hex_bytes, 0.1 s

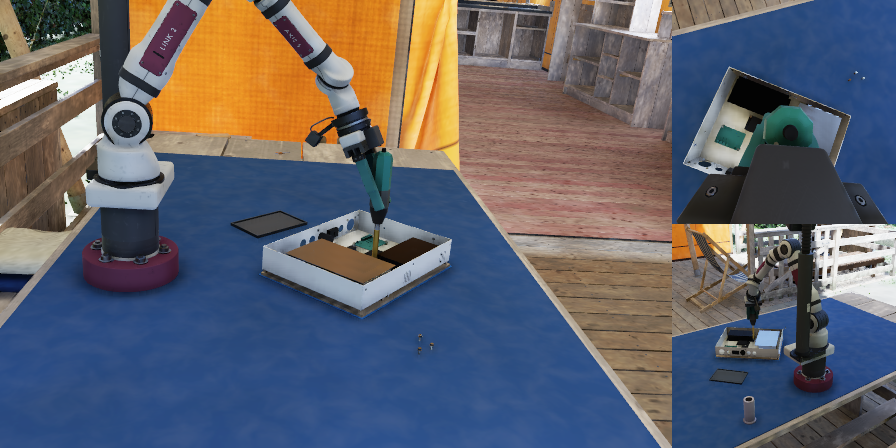R 115 398 1199, 43 89 -18, -36 -1 -93, 34. Camera 557, 3 35 94, 100 -8 0

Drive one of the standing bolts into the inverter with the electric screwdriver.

8037F182D800800800FF2
